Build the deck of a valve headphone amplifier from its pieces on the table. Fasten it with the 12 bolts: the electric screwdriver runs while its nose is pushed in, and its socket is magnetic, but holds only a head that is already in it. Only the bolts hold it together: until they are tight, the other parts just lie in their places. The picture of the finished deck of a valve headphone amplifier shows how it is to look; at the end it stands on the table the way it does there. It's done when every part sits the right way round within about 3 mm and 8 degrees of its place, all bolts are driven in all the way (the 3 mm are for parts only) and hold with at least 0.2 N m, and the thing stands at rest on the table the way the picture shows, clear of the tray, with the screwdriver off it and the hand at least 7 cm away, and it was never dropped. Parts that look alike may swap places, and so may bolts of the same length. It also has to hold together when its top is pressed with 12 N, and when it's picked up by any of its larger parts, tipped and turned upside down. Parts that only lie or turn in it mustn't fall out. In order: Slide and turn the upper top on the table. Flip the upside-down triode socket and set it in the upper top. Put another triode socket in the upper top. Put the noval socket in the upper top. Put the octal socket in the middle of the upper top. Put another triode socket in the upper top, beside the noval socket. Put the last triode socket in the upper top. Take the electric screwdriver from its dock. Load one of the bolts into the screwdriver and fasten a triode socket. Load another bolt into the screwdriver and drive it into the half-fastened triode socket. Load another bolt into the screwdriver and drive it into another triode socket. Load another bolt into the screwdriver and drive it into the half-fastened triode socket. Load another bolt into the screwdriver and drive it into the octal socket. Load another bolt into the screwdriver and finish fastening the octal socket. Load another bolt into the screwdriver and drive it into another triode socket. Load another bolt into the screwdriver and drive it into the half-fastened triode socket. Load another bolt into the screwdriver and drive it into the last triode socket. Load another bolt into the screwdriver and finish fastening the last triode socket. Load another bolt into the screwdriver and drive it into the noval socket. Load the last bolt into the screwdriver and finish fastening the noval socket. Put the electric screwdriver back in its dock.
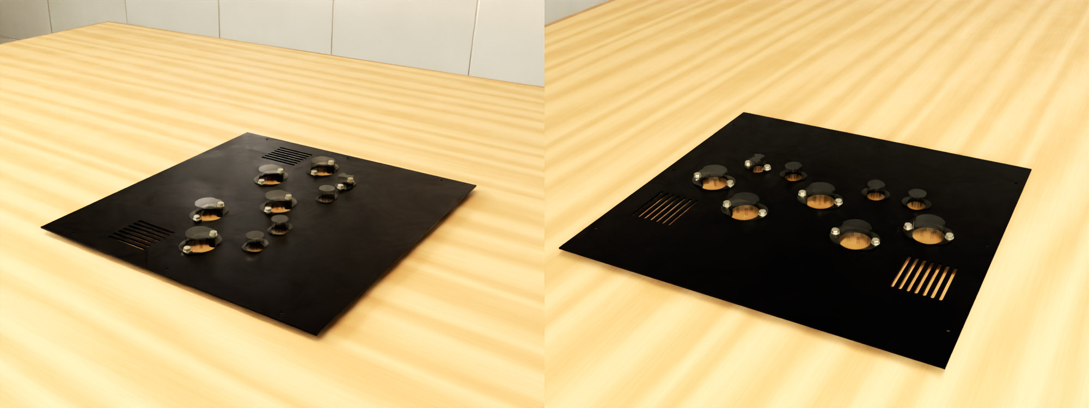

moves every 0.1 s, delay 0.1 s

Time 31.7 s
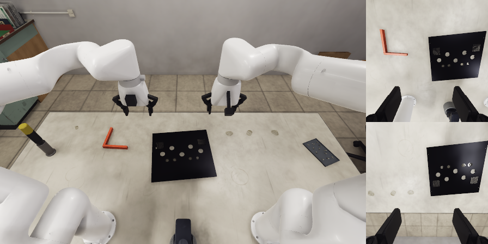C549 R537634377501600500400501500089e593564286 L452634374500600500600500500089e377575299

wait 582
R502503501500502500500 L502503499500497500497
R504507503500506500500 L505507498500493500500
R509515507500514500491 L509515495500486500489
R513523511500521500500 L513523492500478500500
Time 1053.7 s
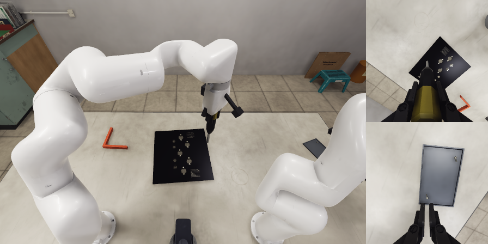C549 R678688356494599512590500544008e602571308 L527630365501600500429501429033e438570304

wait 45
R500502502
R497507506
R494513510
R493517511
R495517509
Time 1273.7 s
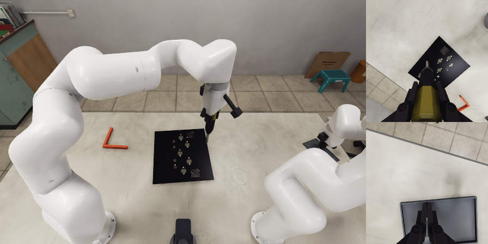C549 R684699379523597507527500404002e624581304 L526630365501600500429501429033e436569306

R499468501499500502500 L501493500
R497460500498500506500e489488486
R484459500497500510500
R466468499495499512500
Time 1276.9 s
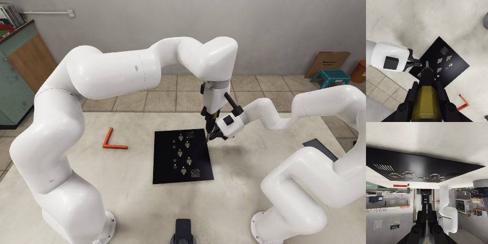C549 R530675374417546470534500406002e617582317 L526628365501600500429501429033e436570307

hold
hold
hold
hold
hold
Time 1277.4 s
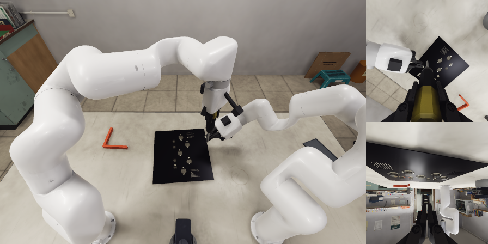C549 R528675374417546470534500406002e616582317 L526628365501600500429501429033e436570307

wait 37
R500500498 L500499500500501500500
R501501493 L500498501500504500500
R502502487 L500498501500507500500
R503501484 L500498500500508500500
R504500485 L500499499500507500500
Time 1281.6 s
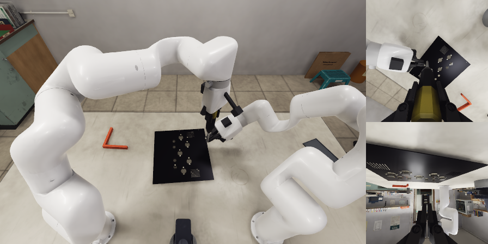C549 R528676371417546470534500406002e616581315 L526628365501600500426501433033e436570307

R503500489 L500499499500504500500
R501500494
hold
hold
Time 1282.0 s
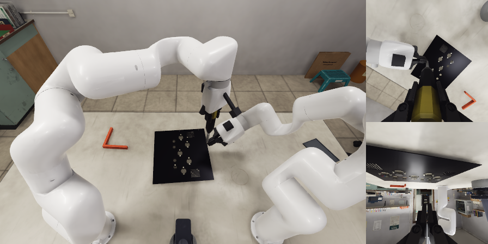C549 R530676367417546470534500406002e616578312 L526628365501600500422501438033e436570307

hold
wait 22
R500499500
R500498499
R500497498e494495497
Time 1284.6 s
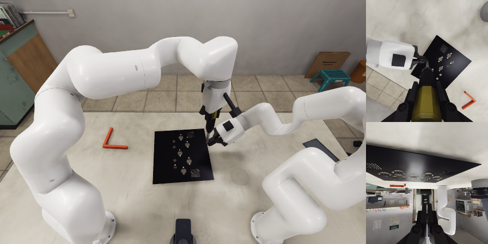C549 R530676367417546470534500406002e615578312 L526628365501600500422501438033e436570307

hold
hold
hold
hold
hold
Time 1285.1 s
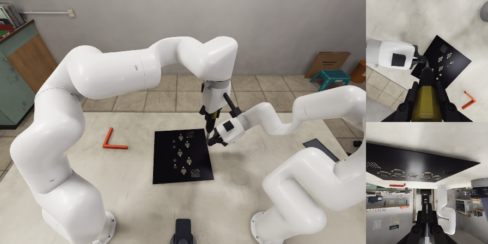C549 R530675366417546470534500406002e614577311 L526628365501600500422501438033e436570307

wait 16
R500498500
R500496500e492495498
R500496500
hold
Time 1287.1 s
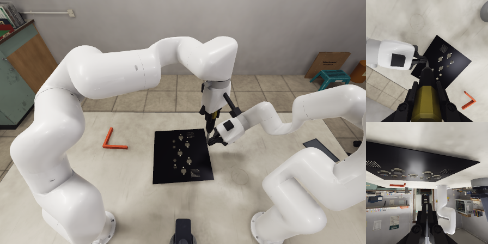C549 R529674366417547470534500406002e613576311 L526628365501600500422501438033e436570307

hold
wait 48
R499500500500500500514
hold
R500501500
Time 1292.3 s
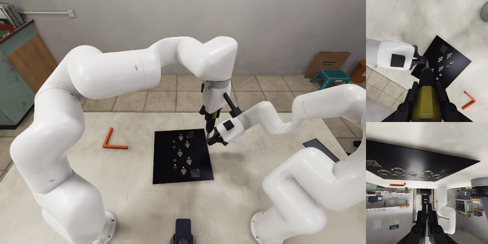C549 R529674366417546470534500406002e612576310 L526628365501600500422501438033e436570307

R505502502
R508504504500500499491 L499499500
R507505506498500497500 L495502498
R498506505496500494500 L489505494
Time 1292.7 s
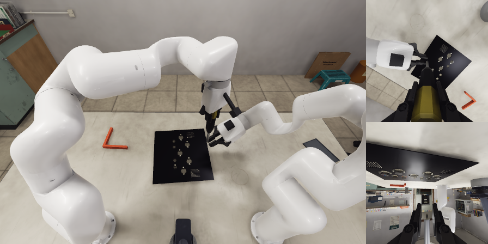C549 R531675367417547470533500406020e612576311 L526628365501600500422501438033e436570307

R482509505493500488500 L478512488
R467513504491500482500 L467517484
R456515501489501478500 L459523481
R455517501489502477500 L456524479
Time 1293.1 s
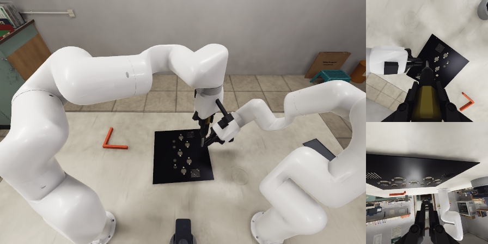C549 R525678369424555465533486407006e607576317 L518633361501600500421501438033e430566299

R454516499490503477500 L456523479
R453517498490503476500 L455523480
R453515497491504476500 L457521480
R456514497493504478500 L462518481
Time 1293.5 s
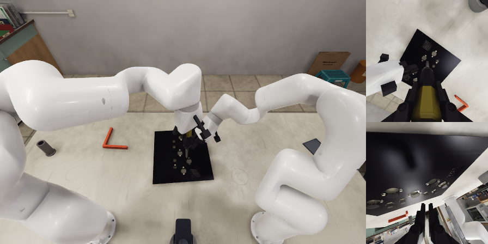C549 R507685369444571457521462410006e592579327 L500643352501600500422501438033e421563281

R468512498496503484500 L474516486
R482513499497502490500 L485515491
R494512499499502495500 L495512496
R498508499 L500508499
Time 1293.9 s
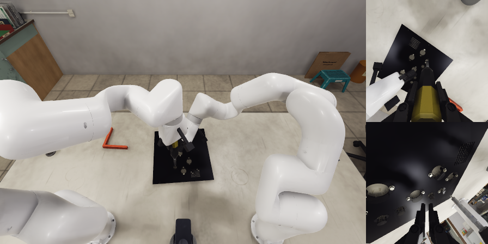C549 R493691368460578453507451413006e579583334 L488651346501600500422501438033e416564271

R499505500 L501507500
R501504501 L501506500
R501504501 L501505500
R500504500 L501504500
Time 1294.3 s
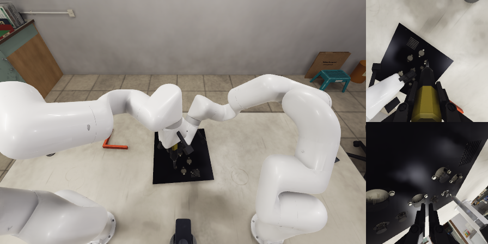C549 R493694368460579453506451413006e578584335 L488654346501600500422501438033e417564272

R500505499
R500506499e502505505
R500507498
R500508497
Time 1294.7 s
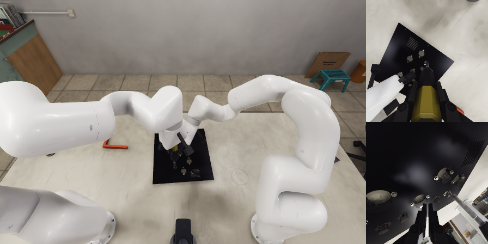C549 R493694369460579454506452413005e579585336 L489656346501600500421501438033e417564272

R500507496499499500500
hold
hold
hold
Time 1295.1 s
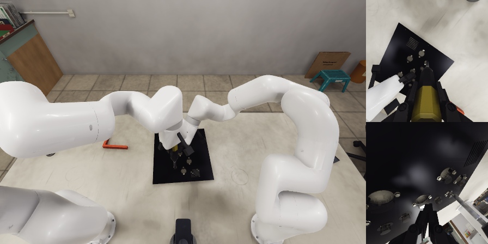C549 R493695369460579454506452412005e579586336 L489656346501600500422501438033e417564272

hold
hold
hold
hold
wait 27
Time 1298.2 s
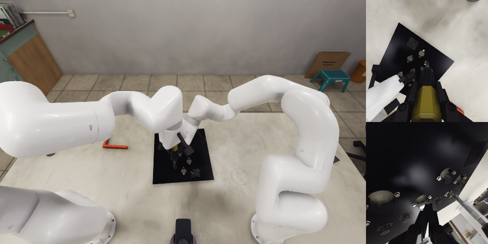C549 R493695369460579454506452412005e579586336 L489656346501600500422501438033e417564272

hold
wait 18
L500500500
L500502500
L500504499
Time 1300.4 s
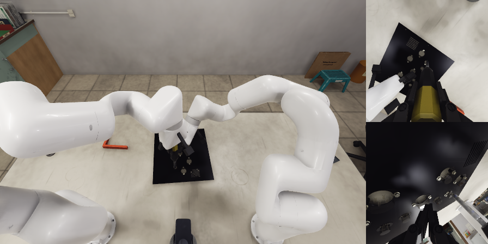C549 R493695369460579454506452412005e579586336 L489656346501600500422501438033e417564272

hold
hold
hold
hold
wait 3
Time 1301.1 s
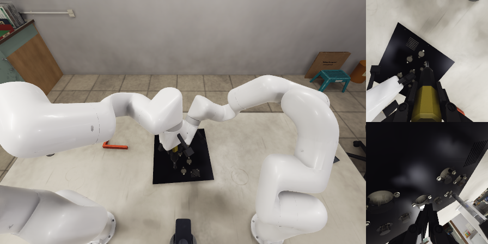C549 R493695369460579454506452412005e579586336 L489657346501600500422501438033e417564273

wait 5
L500501500
L500503500
hold
hold
L500500500
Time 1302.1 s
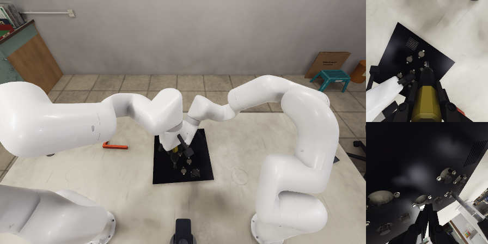C549 R493695369460579454506452413005e579586336 L489658346501600500422501438033e417563273

hold
hold
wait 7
L500502500
L500503500
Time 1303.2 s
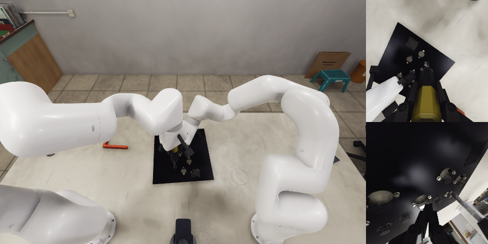C549 R493695369460579454506452413005e579586336 L489658346501600500422501438033e417563273

L500504500
L500504500
L500505499
hold
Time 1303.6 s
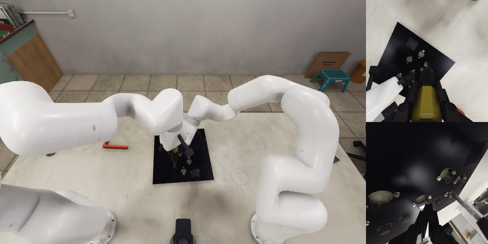C549 R492695369460579454506452413005e579586336 L489658346501600500422501438033e418563274

hold
L499504500
L499505500
hold
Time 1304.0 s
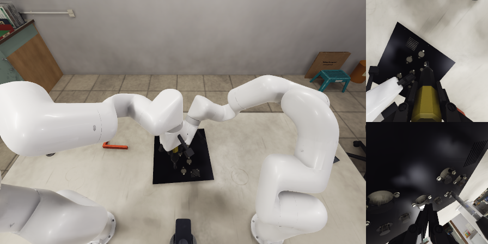C549 R493695369460579454506452413005e579586336 L489658346501600500422501438033e418563274

L499505499
L499505499
hold
L500505500
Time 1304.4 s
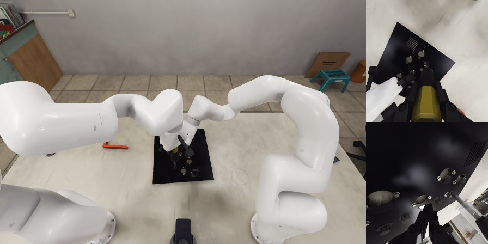C549 R492695369460579454506452413005e579586336 L489659346501600500422501438033e418563274

hold
hold
L499505499
hold
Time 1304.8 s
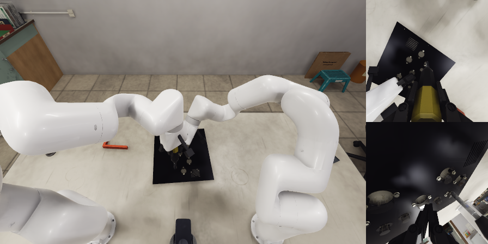C549 R492695369460579454506452413005e579586336 L489659346501600500422500438033e418563274

hold
hold
hold
L500506499
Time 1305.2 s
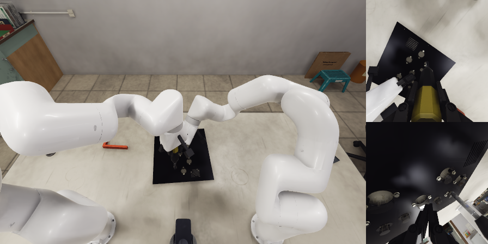C549 R492695369460579454506452413005e579586336 L489659346501600500422501438033e418563274

hold
L499505500
hold
hold
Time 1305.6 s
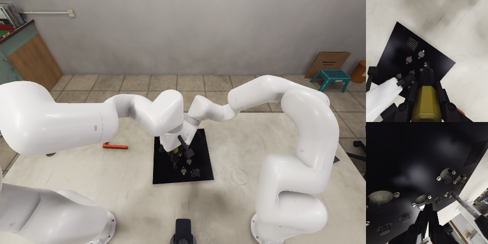C549 R492695369460579454506452413005e579586336 L489659346501600500421500438033e418563274

hold
L500505499
hold
hold
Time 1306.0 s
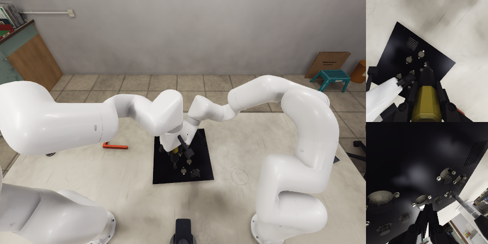C549 R492695369460579454506452413005e579586336 L489659346501600500422500438033e418563274

L499505500
hold
hold
hold
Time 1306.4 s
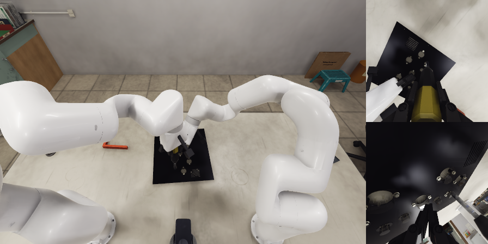C549 R492695369460579454506452413005e579586336 L489659346501600500422500438033e418563274

L499505499
hold
hold
L500506499
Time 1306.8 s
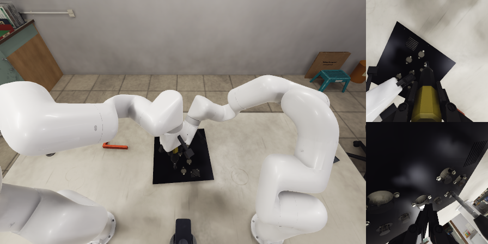C549 R493695369460579454506452413005e579586336 L489660346501600500422501438033e418563274

hold
L500505499
hold
hold
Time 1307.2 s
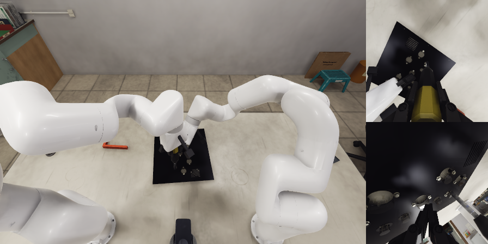C549 R492695369460579454506452413005e579586336 L489660346501600500422500438033e418563274

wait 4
Le504501496
hold
L499504499
L499500499
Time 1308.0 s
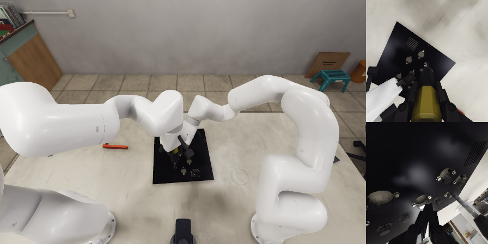C549 R492695369460579454506452413005e579586336 L489660346501600500422500438033e419563273

L499496499
L500494499
L500494500
hold
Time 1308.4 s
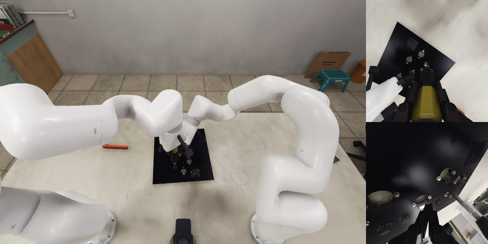C549 R492695369460579454506452413005e579586336 L489659346501600501422501438033e418564272

hold
hold
hold
hold
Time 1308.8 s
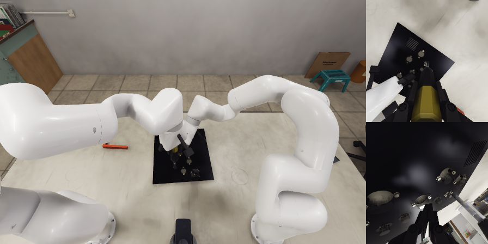C549 R492695369460579454506452413005e579586336 L489657346501600500422501438033e418564272

hold
hold
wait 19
R501503496 L500496500
R501497496 L500491500
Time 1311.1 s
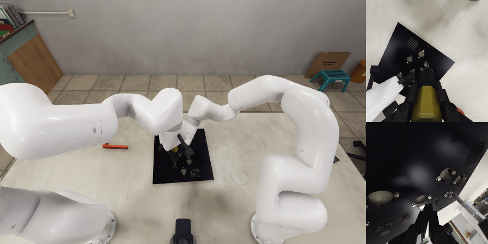C549 R492695369460579454506452413005e579586336 L489657346501600500422501438033e418564272

R503491496500498500500 L501487500
R507485500502496501500 L501487500
R515483506505491502500 L500490500
R529483509508483503500 L499491500
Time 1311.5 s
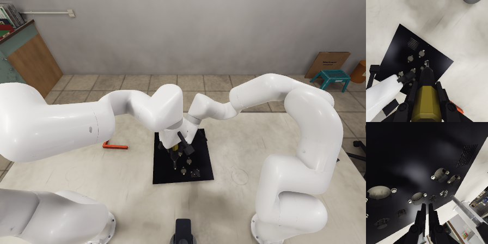C549 R494691369461580453510453412006e579584334 L489653346501600500422501438033e418564271

R539483511511476504500 L499492500
R546483514513472505500 L500491500
R547486514513471504500 L501491501
R549487515514470504500e513490485 L501490501
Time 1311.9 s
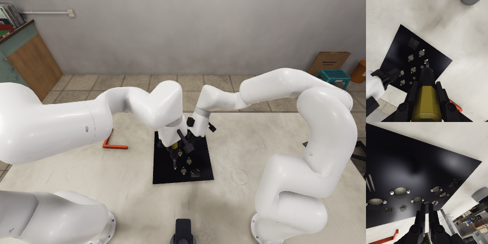C549 R510685373472585456541469414006e583579328 L489650346501600500422501438033e417564269

R548487516513469504500 L500491501
R548489516513469504500 L500491501
R545489516512469504500 L500491500
R545491517512469503500 L499490499
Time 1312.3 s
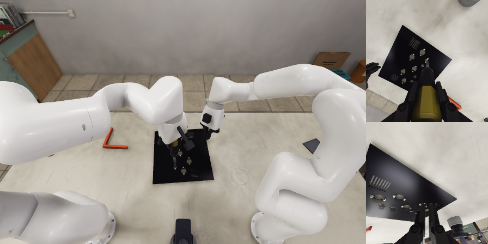C549 R530680380484592463576488436006e588574322 L489647346501600500422501438033e417564269

R546491518512469502500 L500490500
R546492518512470502500 L500492500
R548493518512469502500 L500495500
R547493518511469502500
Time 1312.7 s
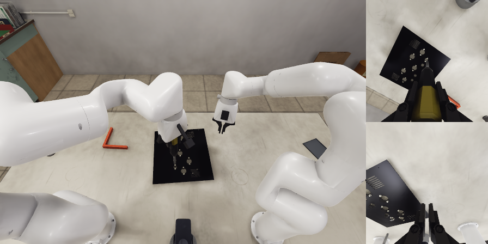C549 R549676387494597475596499473006e589571315 L489644346501600500422501438033e417564268

R545490518511468502500
R544486518511469502500
R541484517510470501500e499494482
R542484517510470501500
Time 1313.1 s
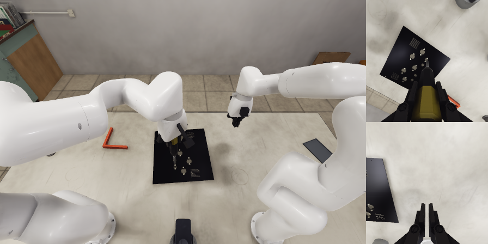C549 R567672394499599488598503517006e589567307 L489644346501600500422501438033e417564268

R538489515509474501500
R527499510506481500500
R514506504503489500500
R506504502502495500500
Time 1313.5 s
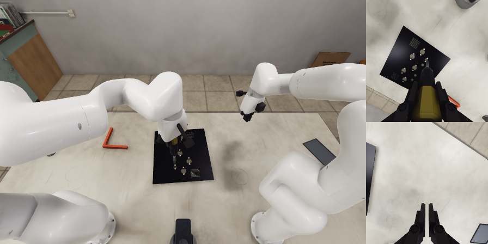C549 R580669400500600498588501548006e589566303 L489644346501600500422501438033e417564268

hold
hold
hold
hold
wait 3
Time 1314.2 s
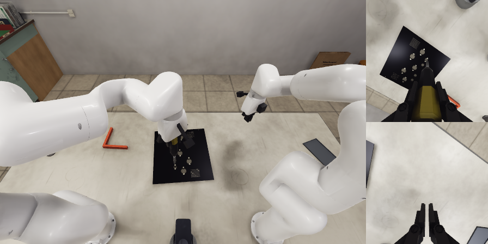C549 R581669400500600500587500550006e590566302 L489644346501600500422501438033e417564268

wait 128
L500497500
L500489500500498500500
L500479500500495500500
L494467501500492500500
L484462502500489500500
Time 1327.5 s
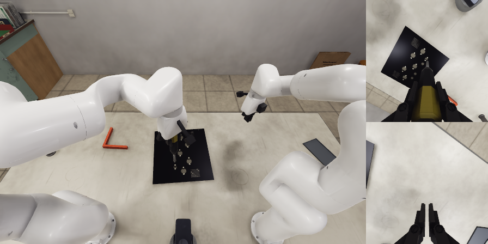C549 R581669400500600500587500550006e590566302 L489638346501600500424501435033e417564267

L466468505500487500500
L452483506500486500500
L444493509499486500500
L448496509500487500500
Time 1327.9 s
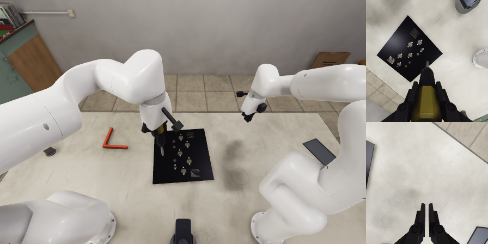C549 R581669400500600500587500550006e590566302 L474628348502600501438502422033e414567260

L445498509500486501500
L445500508500486501500
L445500508499486501500
L444500509500486500500
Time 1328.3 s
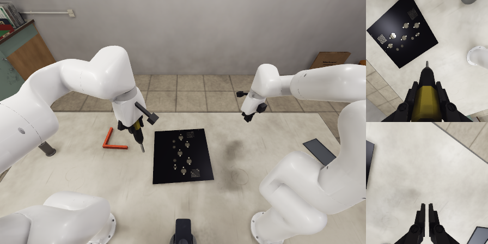C549 R581669400500600500587500550006e590566302 L452628351501600501454501411033e413570252

L444499509500487500500
L443497509500487500500
L445496509500486501500
L445496509500486501500
